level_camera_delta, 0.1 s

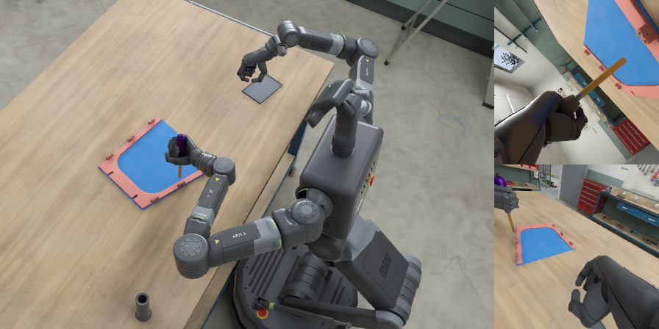R 184 1438 1413, -3 94 -35, -100 0 9, 0, tips 18 36 107, 18 58 108, 6 43 74, -10 40 66, -22 39 59. L -100 1429 1064, -99 10 -6, 5 -15 -99, 0, tips 35 -63 103, 20 -36 71, 6 -34 71, -9 -30 66, -22 -29 65. Base. Camera 1631, 10 80 59, 99 -12 0

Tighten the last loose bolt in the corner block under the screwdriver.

R500500500t500500499i500500500m500500500r500500500l500500500 L460498463500496500500t499498499i501492486m501491486r499488490l499490481 B500500500
